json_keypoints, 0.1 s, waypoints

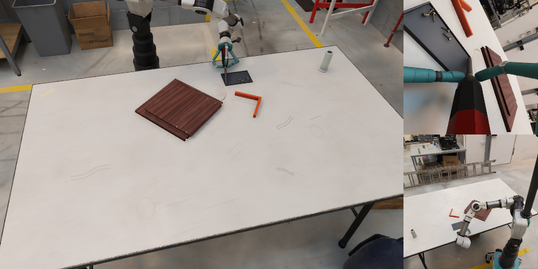R 556 -118 792, 32 -90 -29, -76 -42 49, 18, tips 0 -16 166, 13 6 166, -14 7 167. Base. Camera 904 -1390 1783, -23 61 -76, 93 36 1
{"arm": {"points": [518.1, -9.4, 826.1, 570.4, -110.0, 782.5, 541.5, -125.9, 801.0], "thumb": [0.0, -16.2, 166.4], "index": [13.2, 5.7, 166.3], "middle": [-13.8, 6.6, 166.5]}, "base": [0.0, 0.0, 0.000]}

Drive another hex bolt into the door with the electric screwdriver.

{"arm": {"points": [522.0, -16.7, 878.7, 563.9, -110.1, 815.1, 547.3, -121.9, 825.6], "thumb": [0.0, -3.2, 159.4], "index": [6.6, 1.2, 162.5], "middle": [-1.4, -7.0, 154.8]}, "base": [0.0, 0.6, 0.001]}
